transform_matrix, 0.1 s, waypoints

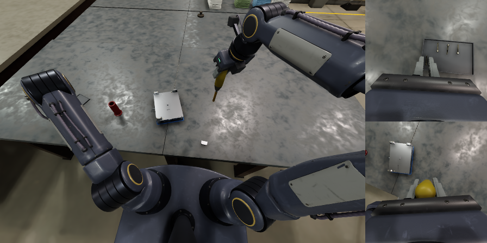R 478 -91 340, 35 20 -92, 48 -88 0, 34. L 438 743 29, 14 60 -79, 94 -34 -9, 12. Base. Camera 40 9 691, 51 5 -86, 11 -99 0
right matrix: 0.804 0.478 0.353 0.478 0.436 -0.878 0.196 -0.091 0.403 -0.004 -0.915 0.340; gripper: 0.034
left matrix: 0.321 0.937 0.137 0.438 0.725 -0.336 0.601 0.743 0.610 -0.093 -0.787 0.029; gripper: 0.012
base: 0.000 0.000 0.000

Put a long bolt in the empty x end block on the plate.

right matrix: 0.804 0.484 0.345 0.478 0.441 -0.875 0.199 -0.092 0.398 -0.008 -0.917 0.342; gripper: 0.000
left matrix: 0.321 0.937 0.137 0.438 0.725 -0.336 0.601 0.742 0.609 -0.093 -0.787 0.024
